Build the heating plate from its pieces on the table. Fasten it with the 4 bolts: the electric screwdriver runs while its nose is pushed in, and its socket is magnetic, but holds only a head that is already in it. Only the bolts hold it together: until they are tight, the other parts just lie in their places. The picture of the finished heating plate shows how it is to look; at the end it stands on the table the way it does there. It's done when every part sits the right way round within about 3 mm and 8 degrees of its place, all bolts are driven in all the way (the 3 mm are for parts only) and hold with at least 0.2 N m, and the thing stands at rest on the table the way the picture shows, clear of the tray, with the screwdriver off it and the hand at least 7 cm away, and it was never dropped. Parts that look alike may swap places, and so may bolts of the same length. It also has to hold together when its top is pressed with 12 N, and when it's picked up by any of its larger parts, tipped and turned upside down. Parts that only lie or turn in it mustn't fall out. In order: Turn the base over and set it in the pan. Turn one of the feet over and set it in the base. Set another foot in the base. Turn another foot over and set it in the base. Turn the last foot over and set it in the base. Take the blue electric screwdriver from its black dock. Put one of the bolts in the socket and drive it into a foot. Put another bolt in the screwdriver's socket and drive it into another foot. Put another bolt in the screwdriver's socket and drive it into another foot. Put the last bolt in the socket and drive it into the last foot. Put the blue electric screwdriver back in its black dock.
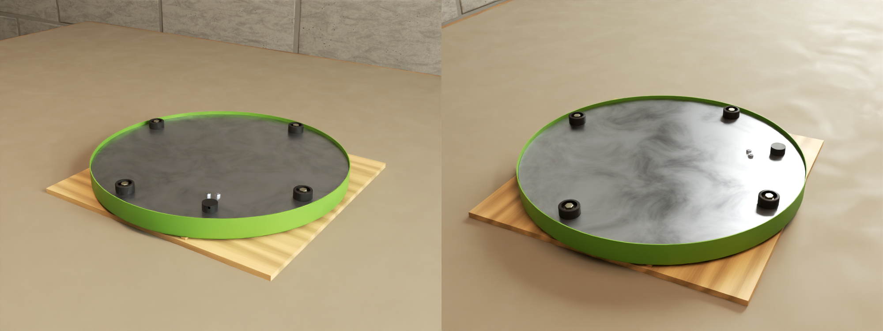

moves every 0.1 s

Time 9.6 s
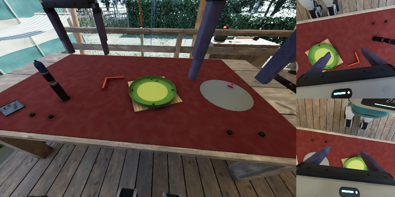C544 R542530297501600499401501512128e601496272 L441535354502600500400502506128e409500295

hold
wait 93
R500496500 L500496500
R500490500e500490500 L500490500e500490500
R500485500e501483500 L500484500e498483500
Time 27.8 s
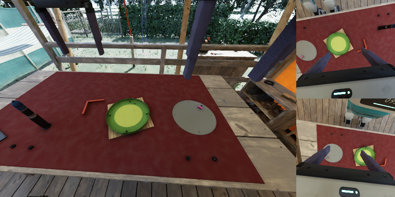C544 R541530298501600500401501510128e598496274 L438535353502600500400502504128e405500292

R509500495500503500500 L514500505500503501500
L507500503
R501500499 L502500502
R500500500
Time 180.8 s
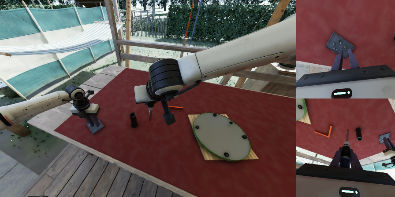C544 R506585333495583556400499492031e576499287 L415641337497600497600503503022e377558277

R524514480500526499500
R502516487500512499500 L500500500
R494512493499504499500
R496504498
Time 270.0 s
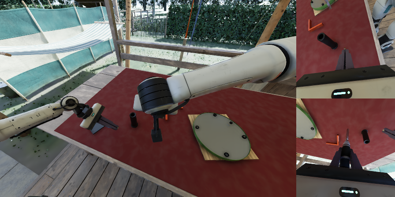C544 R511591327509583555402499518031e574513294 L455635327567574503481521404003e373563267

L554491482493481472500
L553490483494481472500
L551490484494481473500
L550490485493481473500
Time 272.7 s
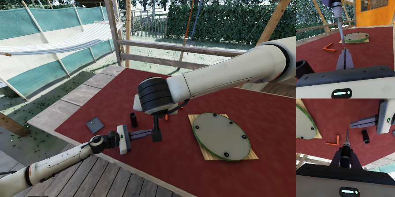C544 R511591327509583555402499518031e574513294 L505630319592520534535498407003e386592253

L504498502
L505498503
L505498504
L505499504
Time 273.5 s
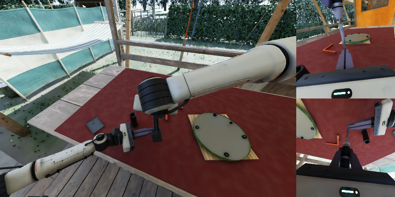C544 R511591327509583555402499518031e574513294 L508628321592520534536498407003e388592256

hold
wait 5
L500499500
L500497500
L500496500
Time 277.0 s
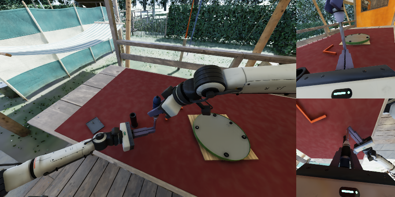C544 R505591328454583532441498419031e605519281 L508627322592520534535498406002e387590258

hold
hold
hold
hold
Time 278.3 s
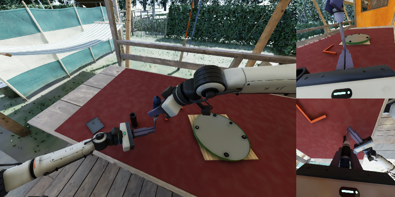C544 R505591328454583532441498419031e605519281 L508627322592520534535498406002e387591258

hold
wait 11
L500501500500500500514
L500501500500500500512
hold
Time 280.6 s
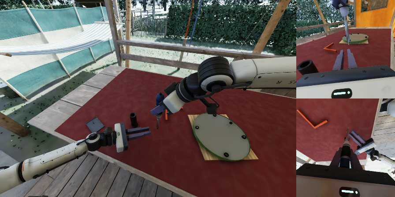C544 R511588326461586533430495429031e606515279 L499627320592522532534491406022e382586255

R543503488487533496500 L455500508472506499500
R544504488487534496500e506488488 L453501511468505500500
R544504488489535496500 L452502513466502504500
R544503487490536495500 L453503513466499509500
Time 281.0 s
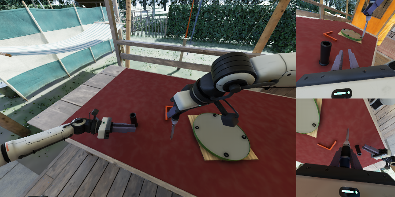C544 R531589319482593531404490474031e610510273 L478626324593534512529449419022e375572262

R544503487491536495500 L455503513466496513500
R543503487493536495500e504491490 L456504513467494516500
R543502487494536495500 L457504512470490519500
R544501487495536494500 L458504511472486520500
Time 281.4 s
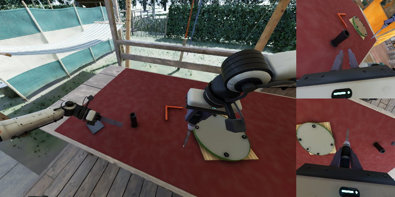C544 R549590311504597524405497530031e612506268 L458627329582558498551426455022e373561269

R545502486496536493500 L460504511474483521500
R544502486498536493500e504495492 L461503511477480521500
R543502486499536493500 L462503511480478521500
R542501485501536492500 L463503510482476521500
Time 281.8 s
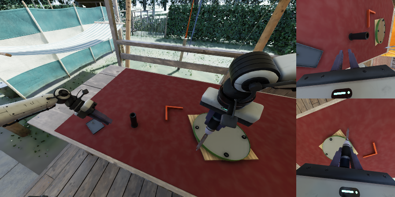C544 R568591304524596513435506576031e615505265 L441629334561579495579439501022e373553272

R543501485502536491500e503498493 L465502511484474521500
R543500486502535490500 L466502511486472521500
R542499486503534489500 L466502510489470520500
R542499485504534488500 L467501510492469519500
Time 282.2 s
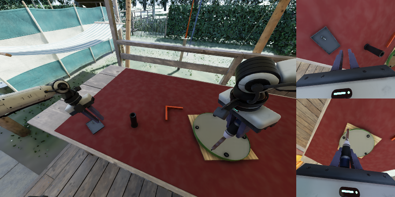C544 R586591297541591498485509599031e617505262 L426630340535594496583471547022e373549274

R542499485505534488500e504501494 L468501510494469519500
R540501486505532488500 L469504509494470519500
R529511489504524490500 L471513508495472517500
R517521493502514494500 L476522507496476515500
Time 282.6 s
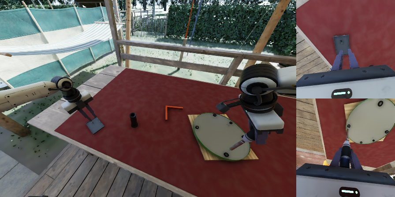C544 R600592292551585484529501596031e619507260 L413631345511599499562494578022e375547278

R507520498501506497500e504516505 L486526503498486509500
R501514500 L496523501e506505506
R500506499e503508501 L499513500500499501500
R499501500
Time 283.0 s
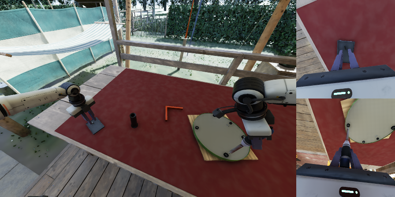C544 R603601291553583481537498593031e620513262 L408642346501600497547503588022e378550281

hold
L500499500
hold
hold
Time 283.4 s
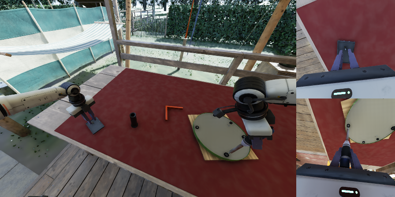C544 R603600291553583481537498593031e620513262 L408642346500600497547503588022e378550281

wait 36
R500500500 L500501500500501500490
R500504500 L500507500
R500508500 L501512500500501500500
R500509500 L501512500
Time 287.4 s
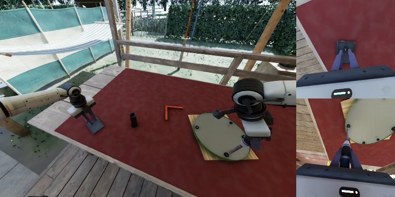C544 R603602291553583480537498593031e620514263 L408645346500600497548503588022e379551282

R500508500 L499511500
R500507500 L499509500
R500505500e502507500 L500506500500501500500
R500504500 L500503500
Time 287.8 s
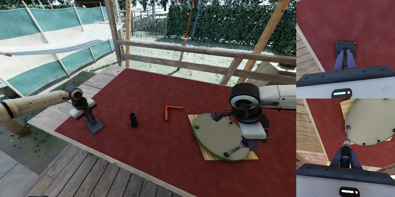C544 R603606291553583481537498593031e620516263 L408648346500600496549503587012e380552282

R500503500e503507500 L500501500
R499502500
R499502500
hold
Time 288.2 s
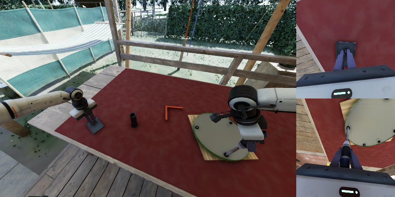C544 R603608291553583481537498593031e621518264 L408649346500600497549503587011e380553282

hold
hold
R500500500
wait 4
L500501500500500500488
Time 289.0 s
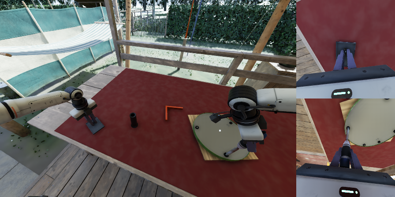C544 R603608291553583481537498593031e621519264 L408649346500600497549503587011e380553282

R499500500
R499501500
R499501500
R500501500
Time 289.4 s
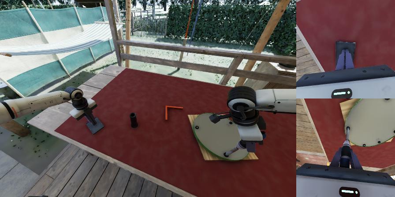C544 R603609291553583481537498593031e621519264 L408649346500600497549503587003e380553282

R500501500
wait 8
R500500500
R500501500
R499502500
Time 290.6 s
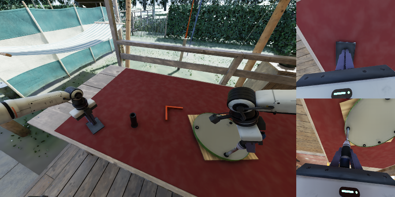C544 R603609291553583481537498593031e621519264 L408649346500600497549503587003e380553282

R499504500
R500505499
R500506499
R500506499
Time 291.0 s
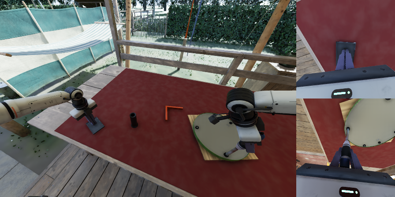C544 R603610291553583481537498593031e621520265 L408649346500600497549503587003e380553282

R500506499
hold
hold
hold
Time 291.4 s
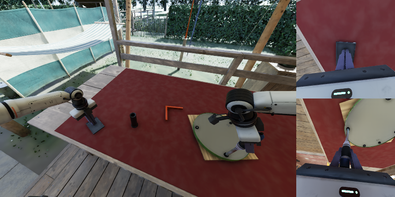C544 R603610291553582481537498593031e621520265 L408649346500600497549503587003e380553282

hold
hold
hold
R500505499
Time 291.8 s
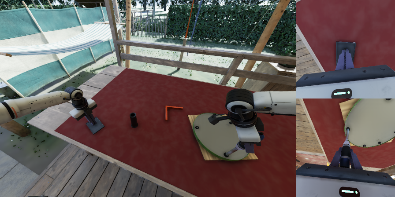C544 R603611291553582481537498593031e621520265 L408649346500600497549503587003e380553282

hold
hold
hold
hold
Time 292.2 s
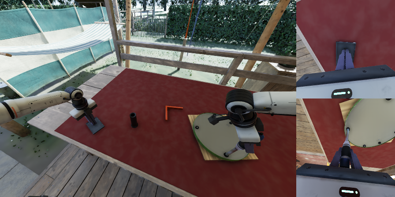C544 R603611291553582481537498593031e621520265 L408649346500600497549503587003e380553282

hold
R500505500
hold
hold
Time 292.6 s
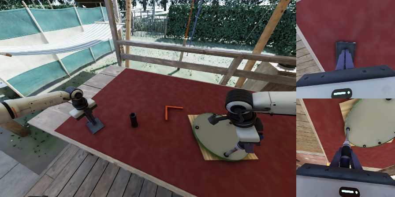C544 R603611291553582481537498593031e620520265 L408649346500600497549503587003e380553282

R500504499
hold
hold
hold
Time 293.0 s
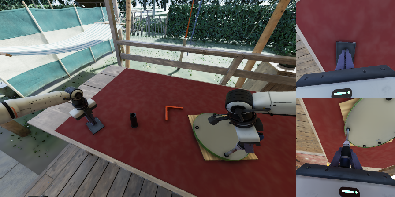C544 R603611291553582481537498593031e621520265 L408649346500600497549503587003e380553282

hold
hold
hold
hold
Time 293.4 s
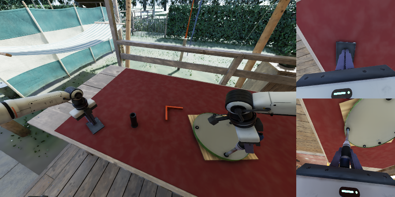C544 R603611291553582481537498593031e620520265 L408649346500600497549503587003e380553282

R500504499
R500505499
R500506499
hold
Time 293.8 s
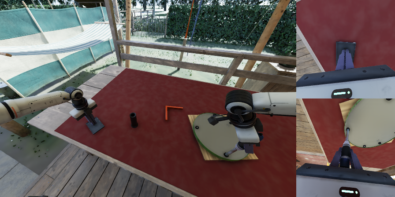C544 R603612291553582481537498593031e621520265 L408649346500600497549503587003e380553282

hold
hold
hold
hold
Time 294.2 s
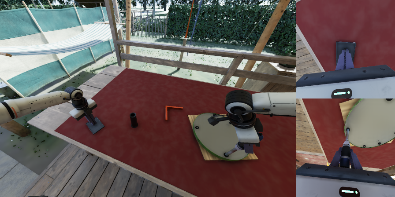C544 R603612291553582481536498593031e621520265 L408649346500600497549503587003e380553282

hold
hold
hold
R500505499
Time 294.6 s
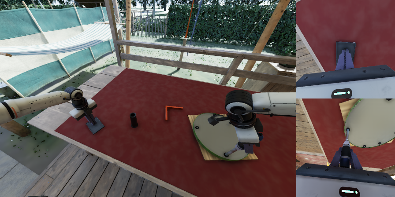C544 R603612291553582481537498593031e621520265 L408649346500600497549503587003e380553282

hold
hold
hold
hold
